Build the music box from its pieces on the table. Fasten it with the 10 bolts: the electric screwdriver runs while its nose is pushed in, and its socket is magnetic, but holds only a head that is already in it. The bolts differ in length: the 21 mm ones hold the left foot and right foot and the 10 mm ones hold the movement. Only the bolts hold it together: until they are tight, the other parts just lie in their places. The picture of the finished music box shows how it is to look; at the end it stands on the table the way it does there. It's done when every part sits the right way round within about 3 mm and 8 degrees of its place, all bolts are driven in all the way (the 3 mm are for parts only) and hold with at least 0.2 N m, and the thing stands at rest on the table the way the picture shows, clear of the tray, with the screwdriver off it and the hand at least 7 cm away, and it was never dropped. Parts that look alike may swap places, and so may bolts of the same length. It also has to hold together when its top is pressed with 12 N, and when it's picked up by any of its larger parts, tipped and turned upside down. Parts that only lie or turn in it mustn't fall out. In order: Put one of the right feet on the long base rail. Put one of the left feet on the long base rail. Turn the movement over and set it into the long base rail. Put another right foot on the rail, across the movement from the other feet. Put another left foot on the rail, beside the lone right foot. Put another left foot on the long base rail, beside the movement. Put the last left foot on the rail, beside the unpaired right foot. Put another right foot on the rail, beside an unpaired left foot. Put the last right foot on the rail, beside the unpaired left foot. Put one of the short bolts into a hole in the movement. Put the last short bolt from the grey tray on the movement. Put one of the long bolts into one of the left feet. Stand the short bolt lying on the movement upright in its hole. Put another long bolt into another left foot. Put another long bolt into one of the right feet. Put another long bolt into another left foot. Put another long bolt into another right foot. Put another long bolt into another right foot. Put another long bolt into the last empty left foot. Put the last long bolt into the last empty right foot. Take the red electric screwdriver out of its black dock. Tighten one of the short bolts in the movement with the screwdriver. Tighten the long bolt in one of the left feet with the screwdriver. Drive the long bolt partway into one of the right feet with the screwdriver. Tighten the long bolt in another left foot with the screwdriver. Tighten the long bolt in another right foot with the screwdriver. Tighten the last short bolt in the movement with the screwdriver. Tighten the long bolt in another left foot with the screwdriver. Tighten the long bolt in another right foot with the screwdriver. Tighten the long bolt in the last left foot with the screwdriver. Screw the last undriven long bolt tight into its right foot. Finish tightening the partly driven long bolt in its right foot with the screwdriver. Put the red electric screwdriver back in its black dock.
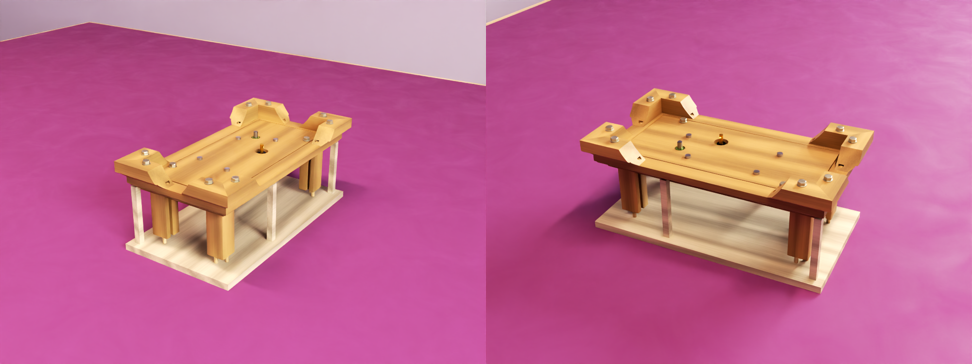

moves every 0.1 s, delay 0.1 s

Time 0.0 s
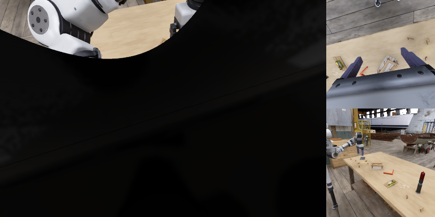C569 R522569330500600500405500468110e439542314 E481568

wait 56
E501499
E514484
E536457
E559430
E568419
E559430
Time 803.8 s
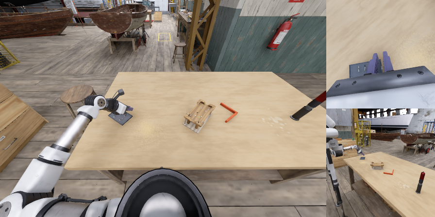C547 R446626366540572557583499444015e411598244 E500546

R472527506510500494500
R484526504505500497500
R493519501502500499500
R498509500
hold
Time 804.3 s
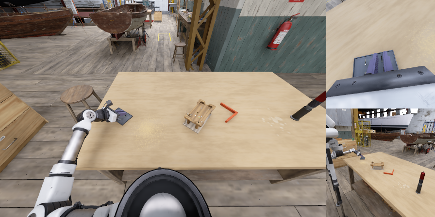C547 R434638369547559566582499443015e417614241 E500546

hold
hold
hold
hold
R500500500
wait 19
R500501500
R499506500
R499513500
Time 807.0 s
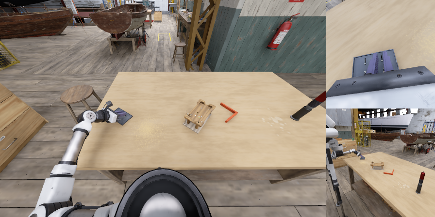C547 R433639369546559566582499443015e417615241 E500546

R499514500
R500512500
R500508500
R500504500500500500485
hold
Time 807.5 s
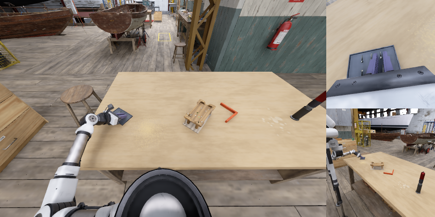C547 R433645369546559566582499443015e418617241 E500546

R500501500
hold
hold
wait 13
R501499500
R503491501
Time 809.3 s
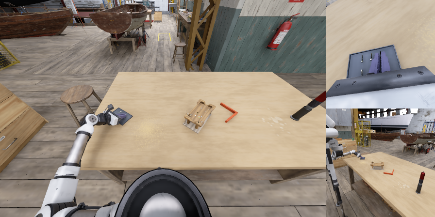C546 R433645369546559566582500443006e418617241 E500546

R507481502499499500500
R516470502495498499500
R527464502490497497500
R537467503487495495500
R542473505485494494500
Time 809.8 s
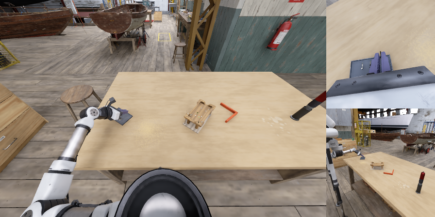C547 R440633370546563563584493446006e414608243 E500546

R544479504484493494500
R544482503483493494500
R544485504483492495500
R546487506484492496500
R546489507484492496500
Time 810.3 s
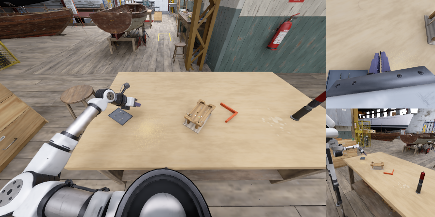C546 R463622372546575548588471462006e411590258 E500546

R546490506484492496500
R546492506484492497500
R546493507484491497500
R546493508483491498500
R545493508484491498500
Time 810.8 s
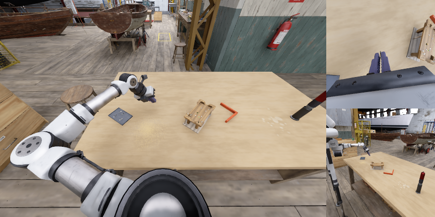C547 R488617375544584531590457487006e417575279 E500546

R545494507484491499500
R545496506484490499500
R546496506484490500500
R546496505484490500500
R544496505485491501500
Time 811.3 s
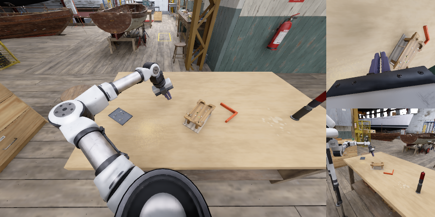C547 R513614379542590511588456517006e432566302 E500546

R542496505485491501500
R544499505485490501500
R546502506484490502500
R544502507484490503500
R542501507485490503500
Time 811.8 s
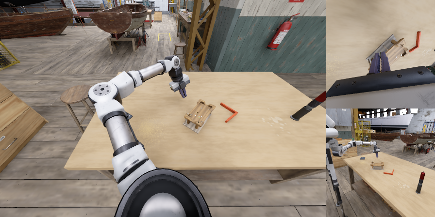C547 R537613382540591492584467544006e454562319 E500546

R540501507486490504500
R540503506485490504500
R538506504485490504500
R534510503486491505500
R526513501489493504500
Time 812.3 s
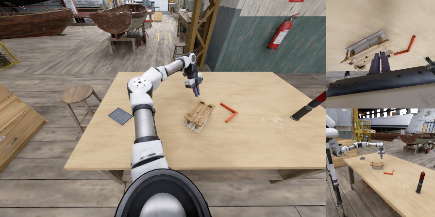C547 R559615385537589472575489565006e481564330 E500546

R518515500493495503500
R508510500
R503504500499499500500
hold
R500500500
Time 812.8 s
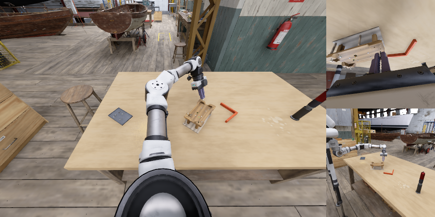C547 R567620385535587465570501572006e493569333 E500546

hold
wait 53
R500501501
R500503501
R500504501
R500504501
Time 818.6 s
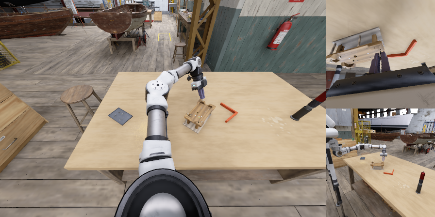C547 R567621385535587465570501572006e493569333 E500546

R500504501
R500504500
R500503500
hold
hold
hold
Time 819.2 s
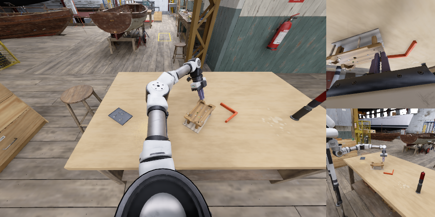C546 R567622386536586465570500572006e494570333 E500546

hold
hold
hold
R500500500
R500497500
R500496500
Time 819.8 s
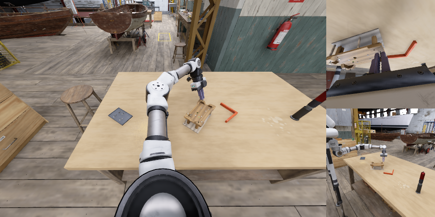C547 R567622386536587465570501572006e494570333 E500546

R500497500499501500500
hold
R500500500500500500500
hold
hold
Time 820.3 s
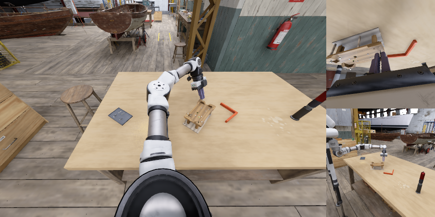C547 R567621386535586464570501571006e494570333 E500546

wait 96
R500501499
R500502499
R500503500
R501503500
R501503500
